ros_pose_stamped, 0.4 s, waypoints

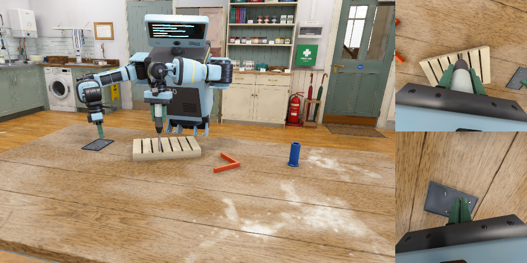R 533 -262 61, -1 12 -99, 82 56 6, 2. L 596 71 191, 0 -1 -100, 1 -100 1, 35. Base. Camera 1623 489 491, -93 -22 -31, -24 97 2
right_pose: {position: {x: 0.5331, y: -0.2620, z: 0.0610}, orientation: {x: -0.465, y: -0.883, z: -0.052, w: 0.031}}
right_gripper: {position: 0.0018}
left_pose: {position: {x: 0.5956, y: 0.0710, z: 0.1908}, orientation: {x: 1.000, y: 0.003, z: -0.002, w: 0.004}}
left_gripper: {position: 0.0353}
base: {forward: 0.0000, left: 0.0000, turn_left: 0.000}

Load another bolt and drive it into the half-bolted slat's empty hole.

right_pose: {position: {x: 0.5604, y: -0.1662, z: 0.0732}, orientation: {x: -0.541, y: -0.782, z: -0.250, w: 0.182}}
right_gripper: {position: 0.0004}
left_pose: {position: {x: 0.5966, y: 0.0716, z: 0.1860}, orientation: {x: 1.000, y: 0.003, z: -0.003, w: 0.003}}
left_gripper: {position: 0.0254}
base: {forward: 0.0001, left: 0.0001, turn_left: 0.000}
